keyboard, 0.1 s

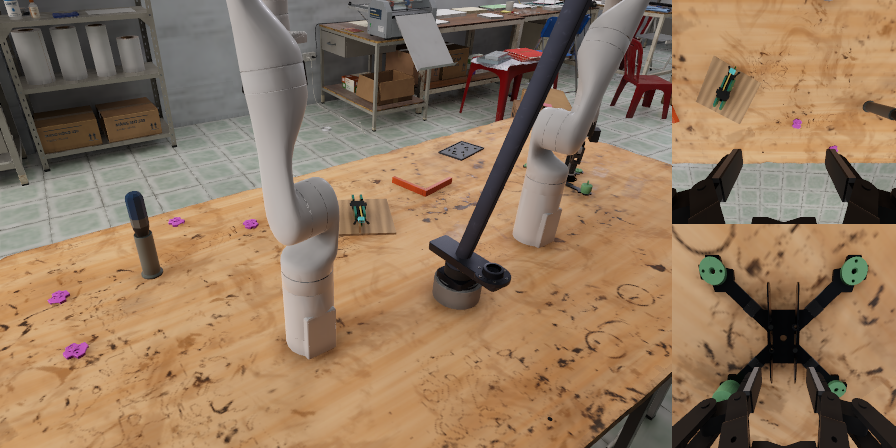R 723 617 1375, 0 100 0, 26 0 96, 50. L -133 331 1061, 0 100 0, -84 0 -55, 85. Camera 1433, 0 52 86, 100 0 0

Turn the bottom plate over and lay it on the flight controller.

R> f5
